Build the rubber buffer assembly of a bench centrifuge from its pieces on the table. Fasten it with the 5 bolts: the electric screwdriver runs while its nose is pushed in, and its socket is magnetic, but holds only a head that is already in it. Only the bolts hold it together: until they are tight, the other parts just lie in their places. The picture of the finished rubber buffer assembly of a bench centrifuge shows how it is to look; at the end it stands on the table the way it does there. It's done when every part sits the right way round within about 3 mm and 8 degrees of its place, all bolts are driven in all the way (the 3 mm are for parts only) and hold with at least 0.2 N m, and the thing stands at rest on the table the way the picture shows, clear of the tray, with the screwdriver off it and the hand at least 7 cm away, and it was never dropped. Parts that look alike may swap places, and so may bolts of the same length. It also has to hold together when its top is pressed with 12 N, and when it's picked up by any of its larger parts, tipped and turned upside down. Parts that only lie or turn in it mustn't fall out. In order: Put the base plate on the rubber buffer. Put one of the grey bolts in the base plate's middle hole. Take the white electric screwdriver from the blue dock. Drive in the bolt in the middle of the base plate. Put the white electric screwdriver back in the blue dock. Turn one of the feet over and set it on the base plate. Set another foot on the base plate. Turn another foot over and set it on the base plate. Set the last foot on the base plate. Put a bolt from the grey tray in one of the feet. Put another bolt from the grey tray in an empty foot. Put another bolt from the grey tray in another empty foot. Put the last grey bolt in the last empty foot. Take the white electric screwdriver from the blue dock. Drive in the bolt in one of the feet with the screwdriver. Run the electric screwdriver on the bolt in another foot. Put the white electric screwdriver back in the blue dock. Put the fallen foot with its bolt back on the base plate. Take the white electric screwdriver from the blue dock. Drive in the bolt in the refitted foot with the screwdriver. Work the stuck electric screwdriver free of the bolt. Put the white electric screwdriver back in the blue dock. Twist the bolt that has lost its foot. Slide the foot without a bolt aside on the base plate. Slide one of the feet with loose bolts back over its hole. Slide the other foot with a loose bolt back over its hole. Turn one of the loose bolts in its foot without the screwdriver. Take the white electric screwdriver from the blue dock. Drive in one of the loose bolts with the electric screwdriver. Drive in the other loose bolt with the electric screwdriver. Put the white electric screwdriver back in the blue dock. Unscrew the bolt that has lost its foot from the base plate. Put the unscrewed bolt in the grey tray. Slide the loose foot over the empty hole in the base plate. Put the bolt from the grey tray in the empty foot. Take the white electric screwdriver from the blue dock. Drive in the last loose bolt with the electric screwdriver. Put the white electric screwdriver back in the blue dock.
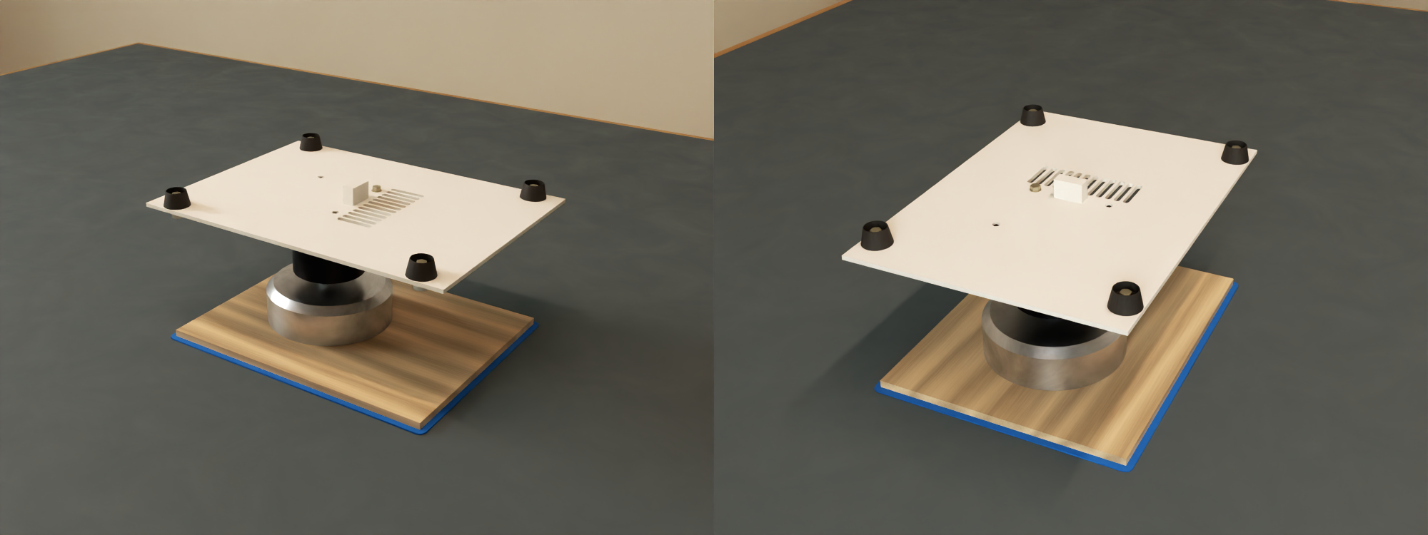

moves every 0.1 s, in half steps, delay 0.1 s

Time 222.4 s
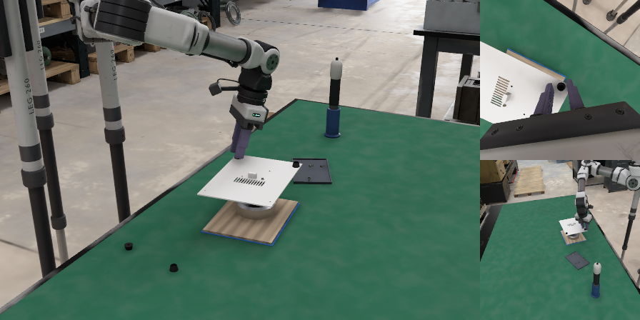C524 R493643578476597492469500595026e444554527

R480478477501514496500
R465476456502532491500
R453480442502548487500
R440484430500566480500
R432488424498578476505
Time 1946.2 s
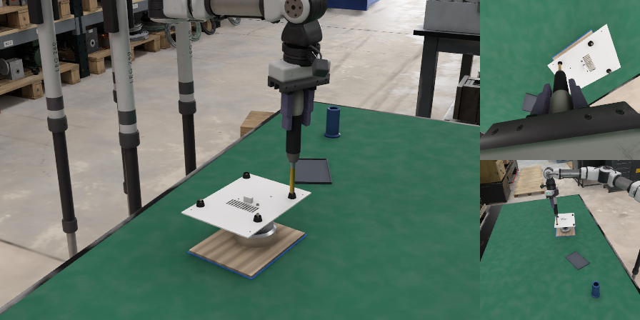C524 R523607527497600505416500446034e458556585

hold
hold
hold
hold
hold
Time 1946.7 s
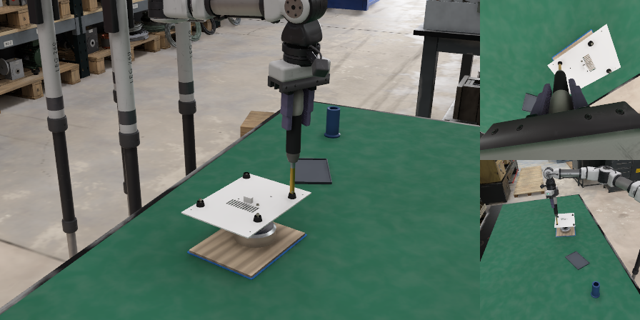C524 R523607527497600505416500446034e458556585

hold
hold
hold
hold
hold
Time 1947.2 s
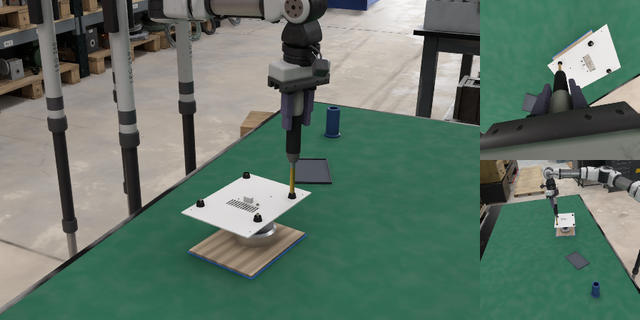C524 R523607527497600505416500446034e458556585

hold
hold
hold
hold
hold
hold
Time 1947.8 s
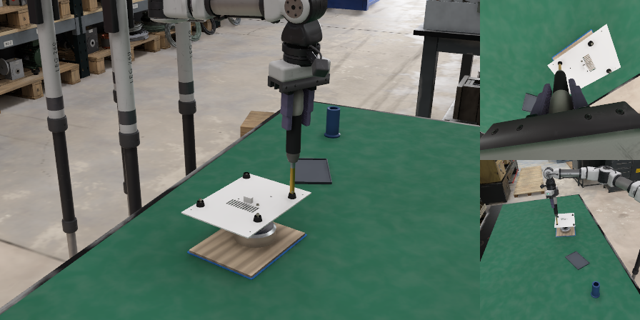C524 R523607527497600505416500446034e458556585

hold
hold
hold
hold
hold
